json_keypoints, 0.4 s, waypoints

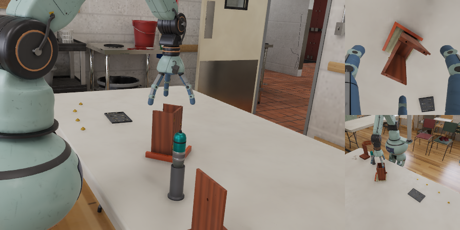R 489 218 208, 2 -2 -100, -64 76 -3, 142, tips 0 -82 147, 71 41 146, -71 41 147. Base. Camera -82 -750 494, 50 82 -29, 86 -50 6
{"arm": {"points": [487.3, 221.1, 327.7, 541.6, 156.4, 210.1, 437.1, 280.2, 205.4], "thumb": [0.0, -82.3, 146.6], "index": [71.3, 41.2, 146.4], "middle": [-71.1, 41.3, 146.6]}, "base": [0.0, 0.0, 0.000]}

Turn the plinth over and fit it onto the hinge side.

{"arm": {"points": [489.8, 209.7, 337.8, 539.2, 143.2, 219.0, 439.0, 270.5, 216.6], "thumb": [0.0, -81.5, 146.7], "index": [70.2, 40.6, 146.9], "middle": [-70.1, 40.8, 147.1]}, "base": [0.0, -0.1, 0.000]}
